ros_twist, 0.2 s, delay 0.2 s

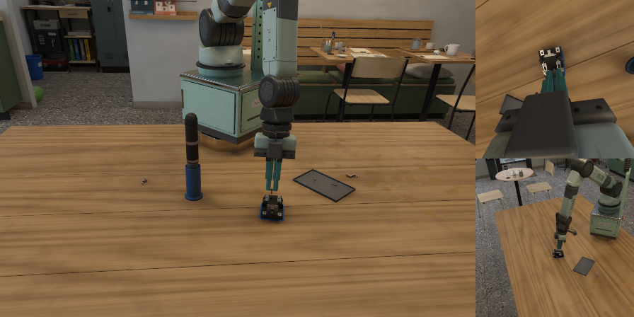R 248 359 74, 16 11 -98, 53 -85 -1, 6. Camera 868 743 508, -70 -56 -45, -63 77 3

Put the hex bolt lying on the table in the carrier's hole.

twist: {linear: {x: 0.002, y: 0.000, z: -0.006}, angular: {x: 0.00, y: 0.00, z: 0.00}}
gripper: {position: 0.000}
